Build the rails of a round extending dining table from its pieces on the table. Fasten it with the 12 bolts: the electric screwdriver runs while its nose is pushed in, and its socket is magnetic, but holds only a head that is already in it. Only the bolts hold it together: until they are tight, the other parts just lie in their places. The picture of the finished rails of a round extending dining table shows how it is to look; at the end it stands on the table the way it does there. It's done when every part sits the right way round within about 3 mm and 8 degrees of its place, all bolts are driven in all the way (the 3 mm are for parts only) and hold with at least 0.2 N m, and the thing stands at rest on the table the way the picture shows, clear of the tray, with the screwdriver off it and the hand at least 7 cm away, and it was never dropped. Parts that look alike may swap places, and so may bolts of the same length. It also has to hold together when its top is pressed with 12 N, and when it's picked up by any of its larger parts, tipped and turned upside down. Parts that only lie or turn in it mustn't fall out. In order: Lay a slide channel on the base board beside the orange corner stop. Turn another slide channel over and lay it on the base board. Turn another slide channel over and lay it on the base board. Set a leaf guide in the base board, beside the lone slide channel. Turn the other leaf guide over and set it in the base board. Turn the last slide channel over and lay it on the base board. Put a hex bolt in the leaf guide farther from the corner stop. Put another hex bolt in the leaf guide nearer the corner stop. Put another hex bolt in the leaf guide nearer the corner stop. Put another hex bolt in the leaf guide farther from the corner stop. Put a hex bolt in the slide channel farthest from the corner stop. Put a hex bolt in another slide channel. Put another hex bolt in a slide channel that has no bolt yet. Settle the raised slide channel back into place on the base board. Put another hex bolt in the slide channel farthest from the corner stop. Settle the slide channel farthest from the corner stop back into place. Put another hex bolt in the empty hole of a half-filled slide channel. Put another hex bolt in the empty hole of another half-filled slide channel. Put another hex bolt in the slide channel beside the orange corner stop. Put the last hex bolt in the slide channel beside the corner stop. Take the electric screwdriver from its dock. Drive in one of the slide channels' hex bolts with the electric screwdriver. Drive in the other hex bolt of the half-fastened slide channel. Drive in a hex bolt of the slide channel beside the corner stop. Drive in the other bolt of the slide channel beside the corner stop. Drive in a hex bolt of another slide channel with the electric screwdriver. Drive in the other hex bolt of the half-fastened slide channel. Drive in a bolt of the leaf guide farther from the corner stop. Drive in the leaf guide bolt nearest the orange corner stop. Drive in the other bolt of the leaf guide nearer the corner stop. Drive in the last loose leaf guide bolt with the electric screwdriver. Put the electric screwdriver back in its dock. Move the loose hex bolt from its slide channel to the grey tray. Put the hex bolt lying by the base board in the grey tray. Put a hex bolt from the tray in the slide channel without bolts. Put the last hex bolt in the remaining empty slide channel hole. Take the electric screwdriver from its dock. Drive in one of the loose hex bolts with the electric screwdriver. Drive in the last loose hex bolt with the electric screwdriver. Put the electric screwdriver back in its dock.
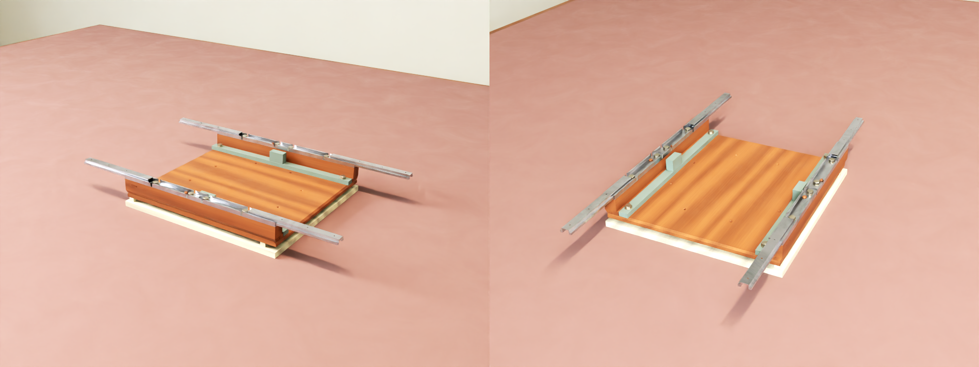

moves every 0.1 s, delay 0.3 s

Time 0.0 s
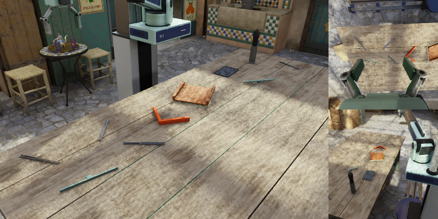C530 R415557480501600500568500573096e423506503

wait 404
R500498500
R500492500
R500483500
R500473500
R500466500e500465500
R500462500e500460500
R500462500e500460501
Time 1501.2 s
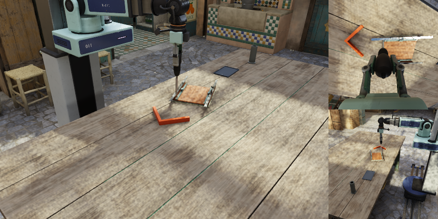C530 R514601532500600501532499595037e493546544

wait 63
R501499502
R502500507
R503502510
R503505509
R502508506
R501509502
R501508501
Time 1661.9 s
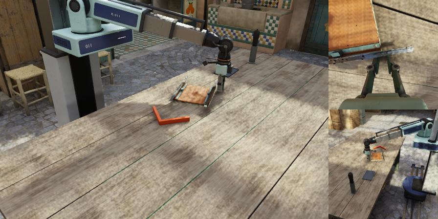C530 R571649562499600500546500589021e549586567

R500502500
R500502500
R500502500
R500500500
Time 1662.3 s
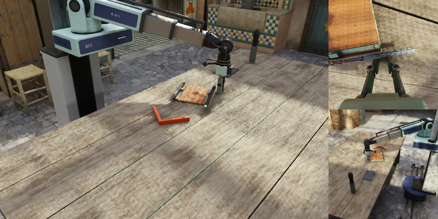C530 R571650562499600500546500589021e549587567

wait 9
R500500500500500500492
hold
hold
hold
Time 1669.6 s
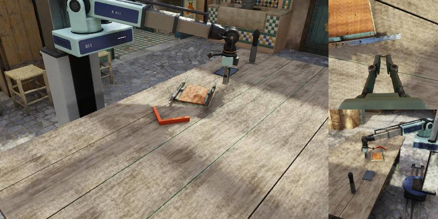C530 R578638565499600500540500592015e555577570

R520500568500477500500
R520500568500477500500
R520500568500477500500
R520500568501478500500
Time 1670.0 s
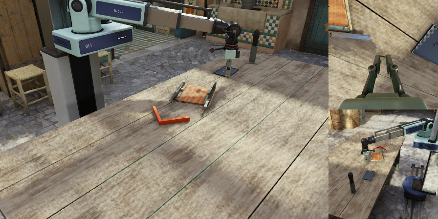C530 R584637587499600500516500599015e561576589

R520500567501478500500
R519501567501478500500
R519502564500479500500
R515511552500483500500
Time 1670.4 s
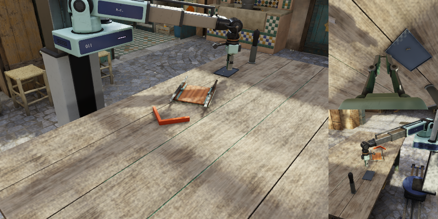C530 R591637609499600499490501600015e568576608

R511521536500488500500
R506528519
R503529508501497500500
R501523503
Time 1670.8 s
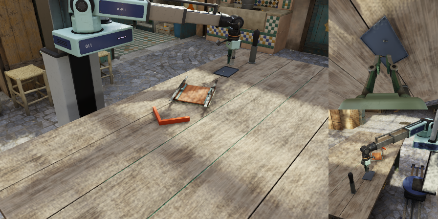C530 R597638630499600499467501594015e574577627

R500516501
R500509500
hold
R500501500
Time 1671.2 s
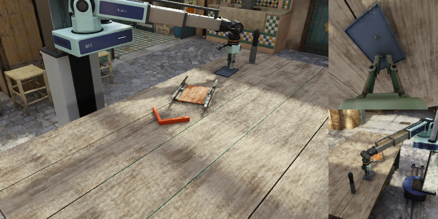C530 R599647635499600500462500592015e576586631

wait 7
R500500500500500500509
hold
hold
hold
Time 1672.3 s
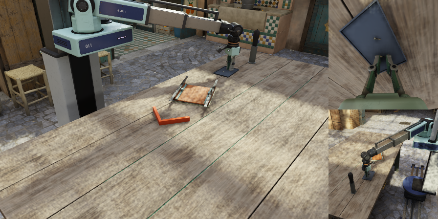C530 R599649635499600500462500592015e576587631

hold
hold
hold
hold
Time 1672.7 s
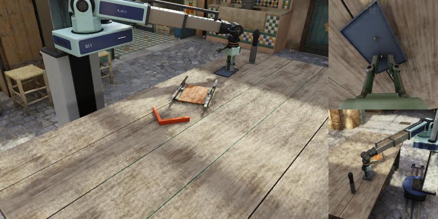C530 R599649635499600500462500592024e576587631

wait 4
R500497500
R500493500
R500490500
R500489500
R500492500
hold
hold
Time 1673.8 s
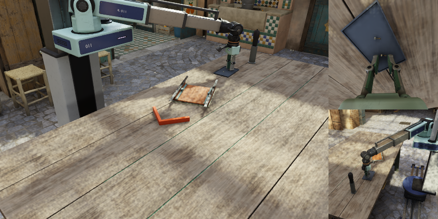C530 R599647635499600500462500592024e576584631

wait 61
R500500500500500500487
R500500500499503502500
R499499499498506504500
R499499499497511507500
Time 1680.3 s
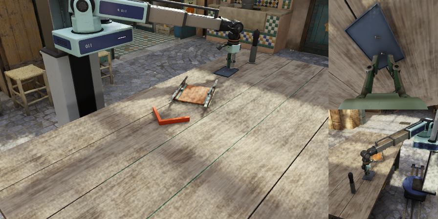C530 R599645635499600500462500592024e576584631

R499499498497514509500
R499500498497517511500
R499500497497519513500
R498500498498520514500
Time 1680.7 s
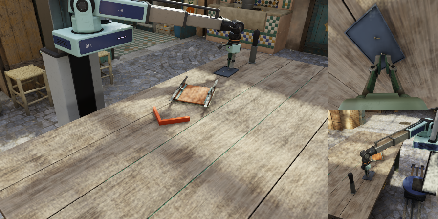C530 R599645635496600498467500594011e578583631

R498500498498520514500
R499500498499519513500
R499500498500519513500
R499500498501519513500
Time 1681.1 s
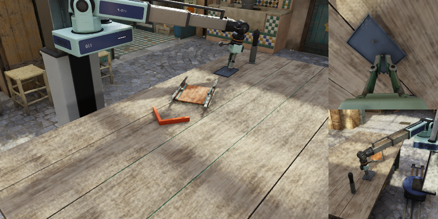C530 R598645634480598498490500599011e587585631

R499499498502520514500
R499499498502520514500
R499500498503519513500
R499500498504519513500
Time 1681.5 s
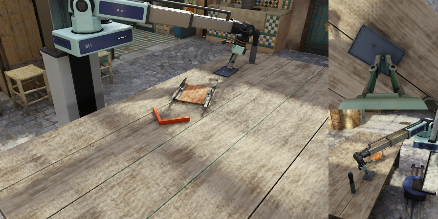C530 R598645633467594503509500600011e593586628

R499500498505519513500
R499500499505520513500
R499499499506520512500
R499499499507520511500
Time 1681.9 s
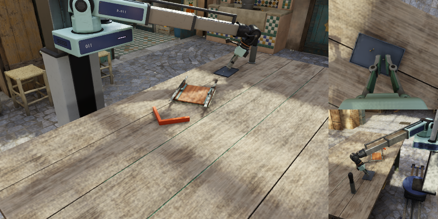C530 R597645633455588514531500595011e599590622

R500499499507519511500
R500500499508519511500
R500500499508519511500
R500499499509519510500
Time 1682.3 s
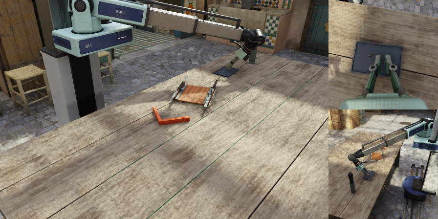C530 R597644633448580531551500586011e603594613

R500499499510520509500
R500499499510520509500
R500499499511520508500
R500499499511519508500
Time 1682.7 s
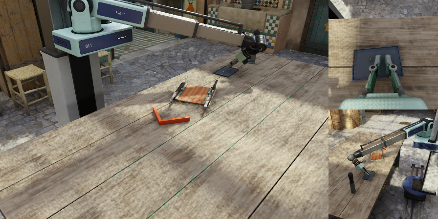C530 R597644632448569551571500571011e603600601

R501499499512519507500
R501499499512519506500
R501499498512520506500
R500499499512519505500
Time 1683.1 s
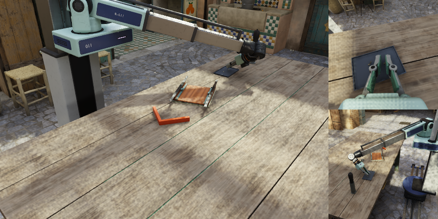C530 R597644632455558568583500556011e600604594

R501500498511517504500
R501499499510514503500
R501500499508512502500
R500504499506509501500
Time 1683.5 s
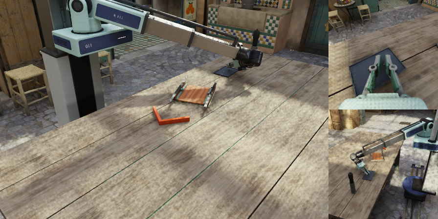C530 R598643632468545583593500536011e593610586

R500507499503506501500
R500508500
hold
hold
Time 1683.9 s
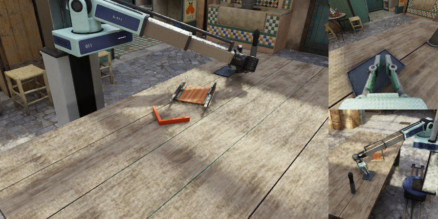C530 R598644631480535592598500521011e586616581

hold
hold
hold
hold
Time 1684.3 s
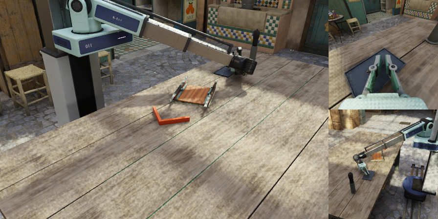C530 R598645631482535592598500520011e586617581

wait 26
R500501500
R500504500501499499500
R500506500
R500507500
R500507499
R500506499
R500505500
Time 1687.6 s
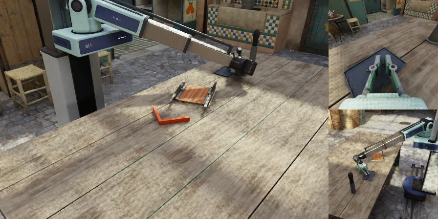C530 R598647631481534592598500520011e586618581

hold
hold
hold
hold
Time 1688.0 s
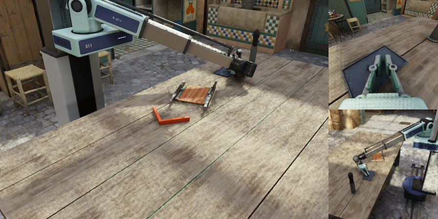C530 R598649631481534592598499520011e586620581

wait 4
R500500500500500500496
hold
hold
R500500500500500500504
hold
hold
hold
R500500500500500500508
hold
hold
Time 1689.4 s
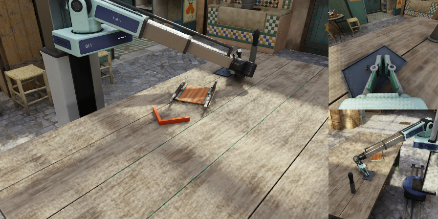C530 R598649631481534592598499520006e586621581

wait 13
R500493500
R500482499499500500500
R498467494497501500500
R495456487494502499500
R488457475490505498500
R482466463485507497500
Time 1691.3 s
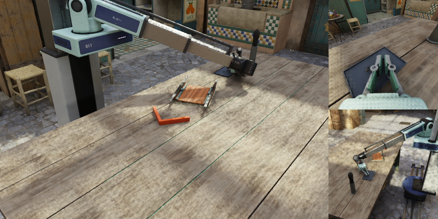C530 R598645631481534592598500520006e586619581

R478480454482509497500
R477491450480509498500
R476497450479509498500
R476501449478509499500
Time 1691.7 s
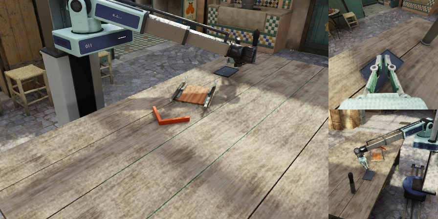C530 R594633622487546588599500515006e580602577

R476501449478509499500
R477502448478510500500
R476502448478510500500
R476501448478510501500
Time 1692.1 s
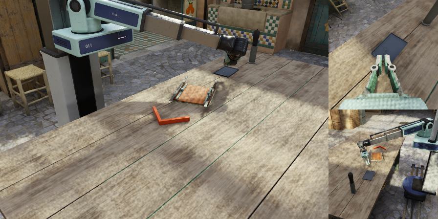C530 R586631606497565576600500505006e566590568

R476500448478509501500
R476501449478509502500
R476501448478509503500
R476501448478509503500
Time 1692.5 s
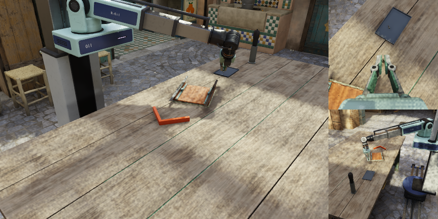C530 R578632589504582557600500493006e554582562

R477501448478510504500
R476501448478510504500
R477501451479509505500
R478500454481508505500
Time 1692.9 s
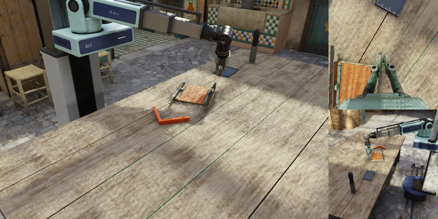C530 R570632572506593535599500483006e545576559

R481500460484507505500
R484500466486506504500
R488502475490505503500
R492504483493503502500
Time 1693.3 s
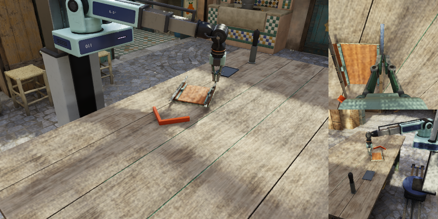C530 R563632556503599513596500473006e538573556

R495504490496502502500
hold
hold
hold
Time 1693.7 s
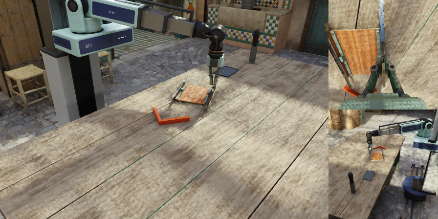C530 R559633547500600502595500468006e535572554

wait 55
R500504500
R499509500
R500512500
R500511500499500499500
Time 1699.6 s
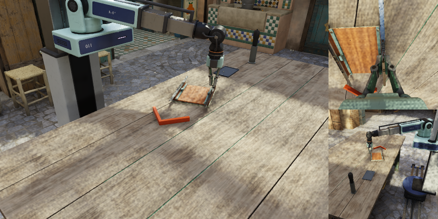C530 R558634547499600500594501467006e535573554

R500507500
hold
R500501500500500500500
hold
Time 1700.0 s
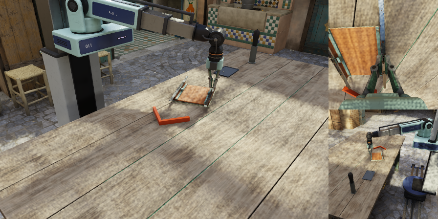C530 R558637547500600500594500467006e535575554

hold
hold
hold
hold
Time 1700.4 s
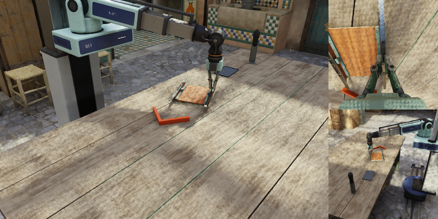C530 R558638547500600500594500467006e535576554

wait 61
R500502500
R500503500
R500504499
hold
hold
hold
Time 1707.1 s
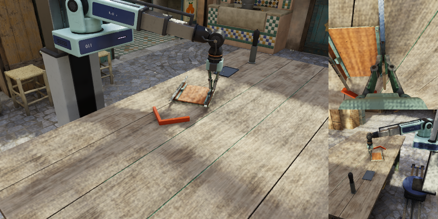C530 R558638547500600500594500467006e535577554

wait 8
R500501501
R500502501
R500503501
R500504500
R500504499
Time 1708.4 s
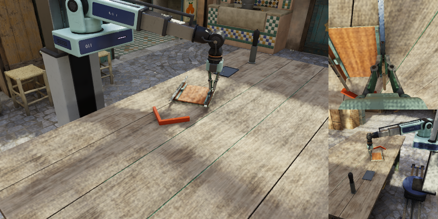C530 R558639547500600500594500467006e535577554

R500504499
hold
hold
hold
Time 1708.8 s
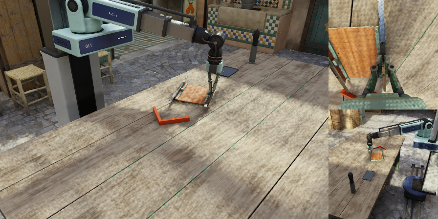C530 R558640547500600500594500467006e535578554

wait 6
R500500500500502500500
R500500500500504500500
R500501500
hold
R500502500
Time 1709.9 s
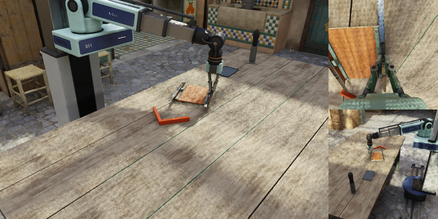C530 R558640546500600500594500466006e535579554

hold
hold
hold
hold
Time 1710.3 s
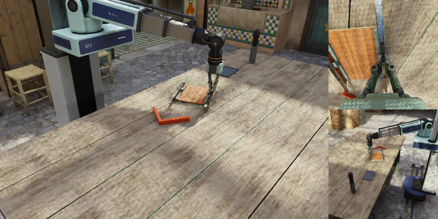C530 R558641547500600500593500464006e535579554

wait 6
R500500500500500500514
R500500500500500500503
hold
hold
R500500500
hold
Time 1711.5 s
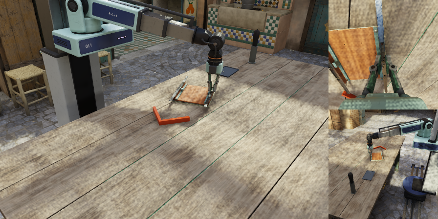C530 R558641546500600500593500464022e535579554

hold
hold
hold
hold
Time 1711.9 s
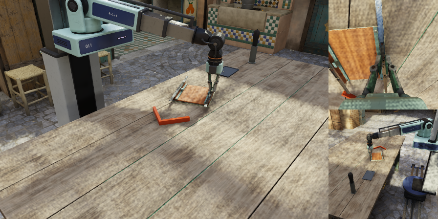C530 R558641546500600500593500464009e535579554

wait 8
R500498500
R500496500
R500494500
R499494500500500500508
R500495500
